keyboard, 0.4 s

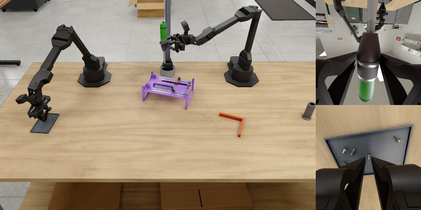R -600 932 1042, -6 100 3, -19 1 -98, 11. L 20 653 1338, -97 -4 -23, 23 -4 -97, 36. Camera 956, -1 63 78, 100 1 0

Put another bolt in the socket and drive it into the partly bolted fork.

R> a2 f1 s2 k1 l3 L> x10
